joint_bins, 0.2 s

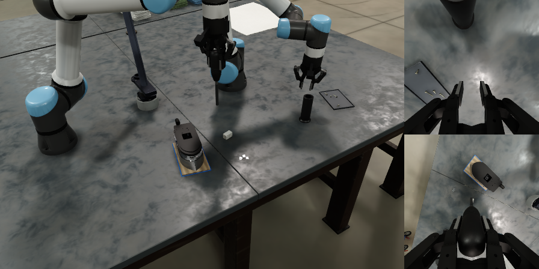R joints 43 21 63 83 90 108, 436 114 366, -1 -1 -100, -91 -42 1, 35. L joints -46 -6 134 125 94 87, 385 592 99, -9 1 -100, -72 -69 6, 31. Camera 1306 -400 865, -70 36 -62, 49 87 -5

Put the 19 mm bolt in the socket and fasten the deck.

128 128 128 128 128 128 0 109 139 122 136 124 146 1
